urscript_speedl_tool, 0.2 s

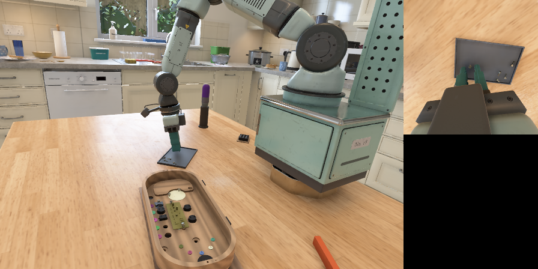R -68 346 802, 18 98 1, 6 0 -100, 20. Camera 370, 2 35 94, 100 -7 0

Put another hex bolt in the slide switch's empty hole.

speedl(in_tool([0.003, -0.002, 0.000, -0.02, -0.64, 0.00]), a=5)
rq_move(202)
